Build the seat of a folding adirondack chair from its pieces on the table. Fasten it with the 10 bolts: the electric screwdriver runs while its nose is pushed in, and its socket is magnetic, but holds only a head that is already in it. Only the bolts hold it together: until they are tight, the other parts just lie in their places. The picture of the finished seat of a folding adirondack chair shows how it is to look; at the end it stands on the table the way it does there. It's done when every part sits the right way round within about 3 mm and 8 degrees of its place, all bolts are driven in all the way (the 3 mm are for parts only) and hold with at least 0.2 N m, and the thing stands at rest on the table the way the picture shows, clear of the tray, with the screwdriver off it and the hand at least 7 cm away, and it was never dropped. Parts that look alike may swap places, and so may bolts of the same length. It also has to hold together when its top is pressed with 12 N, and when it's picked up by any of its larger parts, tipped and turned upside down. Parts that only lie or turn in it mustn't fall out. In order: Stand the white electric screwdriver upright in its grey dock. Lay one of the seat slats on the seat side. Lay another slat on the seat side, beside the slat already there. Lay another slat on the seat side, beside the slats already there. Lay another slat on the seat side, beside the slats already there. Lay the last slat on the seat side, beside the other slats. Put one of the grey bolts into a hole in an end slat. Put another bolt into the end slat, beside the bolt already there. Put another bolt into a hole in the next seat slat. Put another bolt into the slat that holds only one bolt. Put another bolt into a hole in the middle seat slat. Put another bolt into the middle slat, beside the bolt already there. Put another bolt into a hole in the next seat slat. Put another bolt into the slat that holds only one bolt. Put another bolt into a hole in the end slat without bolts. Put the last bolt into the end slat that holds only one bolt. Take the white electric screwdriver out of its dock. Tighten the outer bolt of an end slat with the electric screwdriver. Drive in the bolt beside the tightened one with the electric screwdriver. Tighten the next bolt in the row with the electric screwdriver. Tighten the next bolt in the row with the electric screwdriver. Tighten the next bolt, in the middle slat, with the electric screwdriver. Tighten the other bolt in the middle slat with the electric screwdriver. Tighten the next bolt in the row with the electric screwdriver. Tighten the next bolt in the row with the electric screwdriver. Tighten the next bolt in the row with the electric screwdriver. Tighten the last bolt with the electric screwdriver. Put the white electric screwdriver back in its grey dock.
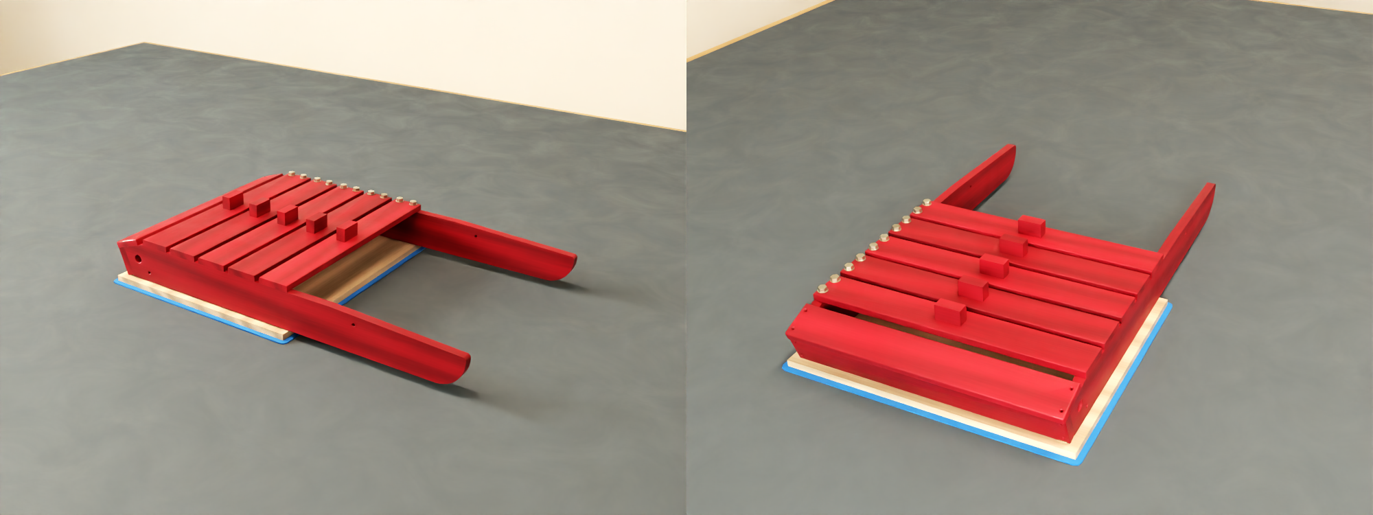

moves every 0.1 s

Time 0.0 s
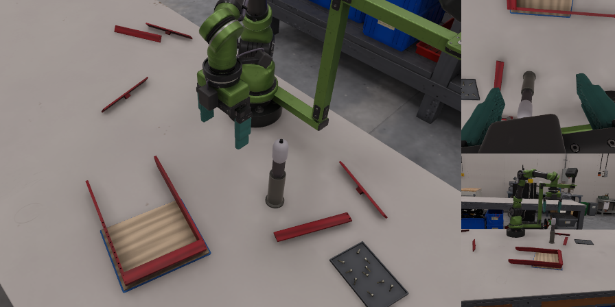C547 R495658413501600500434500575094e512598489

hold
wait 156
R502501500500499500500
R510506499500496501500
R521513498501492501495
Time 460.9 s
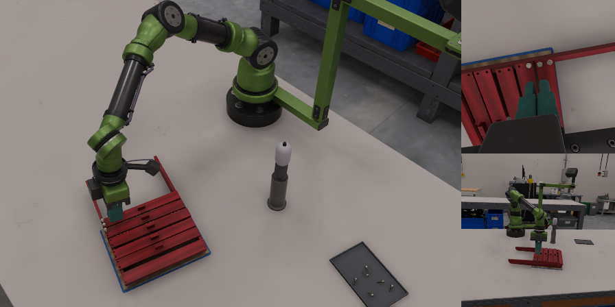C547 R433711398489599494454500589006e462631473

R500508500500500501500
hold
hold
hold
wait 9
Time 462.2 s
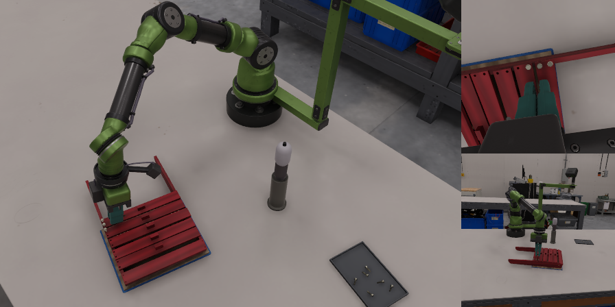C547 R433712398488599494455500589006e461632473

R501504500
R502507500
R501508499
R500506499500500500515
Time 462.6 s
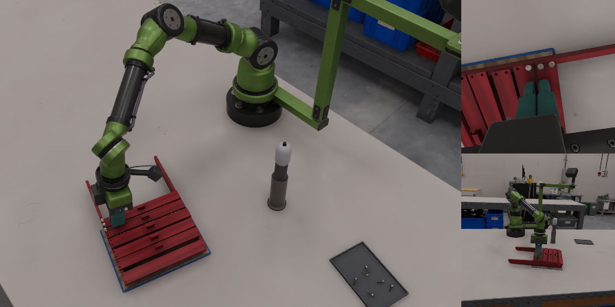C547 R433715398488599494455500589006e461633472

R499503500500500500508
hold
R500496500500497500500
R501492500500493500500
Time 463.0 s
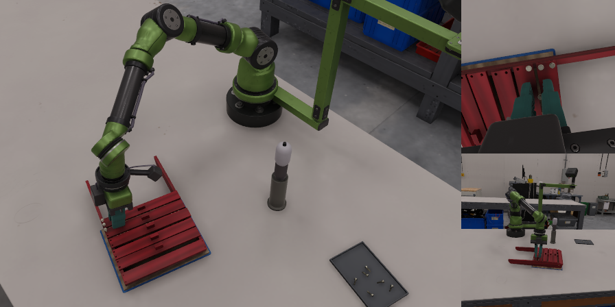C547 R433714398488599493452500588014e461633472

R502493500500483500500e496500507
R503497499500473499500
R503499499500466499500
R503499498500461500500
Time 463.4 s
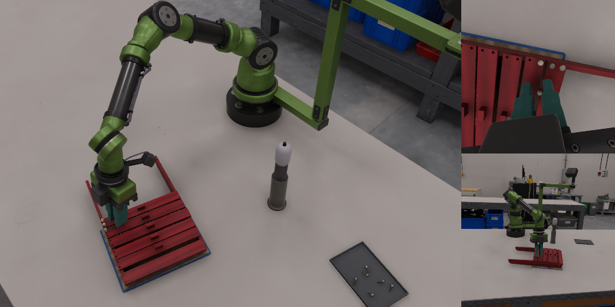C547 R434713398493599489420501560014e459633475

R504500499500460501500
R505500499500460500500
R505500499500460500500e492509505
R504499499500460500500
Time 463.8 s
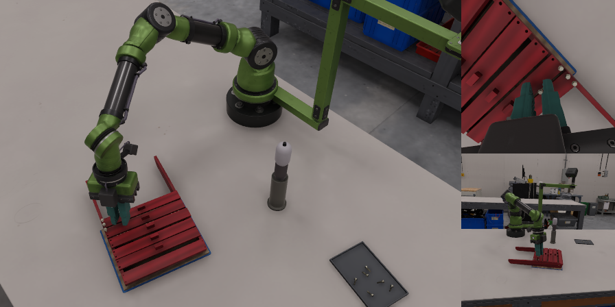C547 R436712397500599486400500504014e456636478

R504500500500462500500
R503500500500466500500
R502500500500473500500
R502500499500481500500
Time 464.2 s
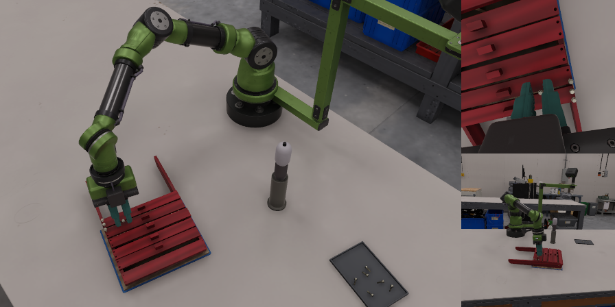C547 R437712397506599488409501460014e454638478

R501500499500490500500
hold
hold
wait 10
R500501500
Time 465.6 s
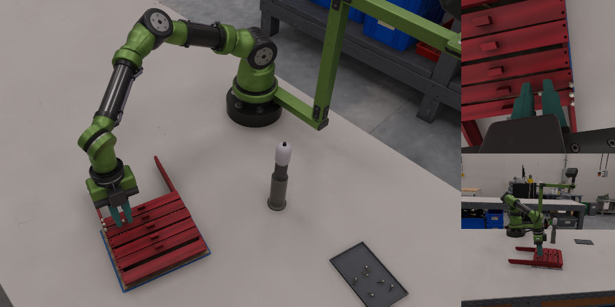C547 R437712397507599488411500455014e454639477

R499504501
R499507502
R500507502
R500505501
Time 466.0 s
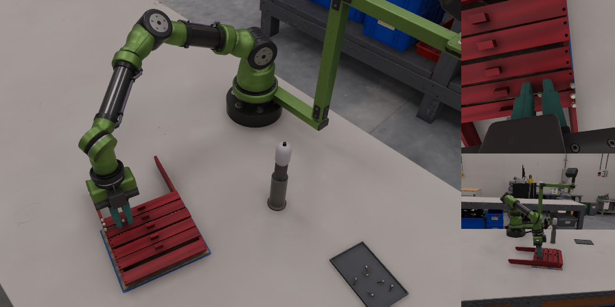C547 R437715398507599488411500455014e454640477

R500503500
R500502499
hold
R499501500
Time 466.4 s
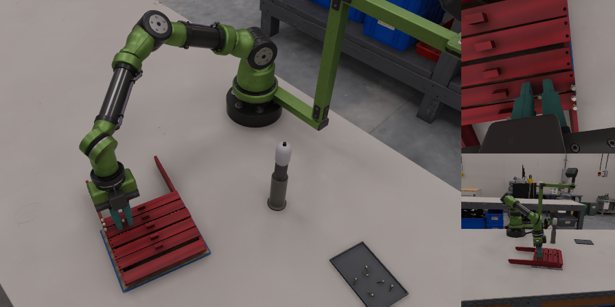C547 R437716398507599488411500455014e454640477

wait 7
R500500500500500500486
hold
hold
hold
